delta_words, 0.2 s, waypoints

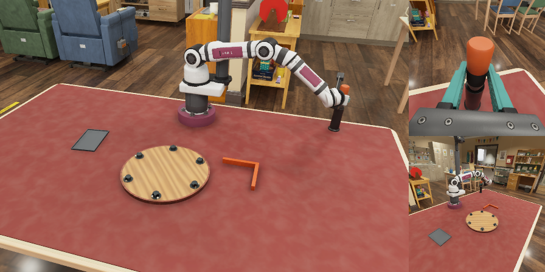R 577 581 1201, 54 38 76, 82 0 -58, 35. Camera 724, 1 54 84, 100 -1 0

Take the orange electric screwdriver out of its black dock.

R up 16 close 10
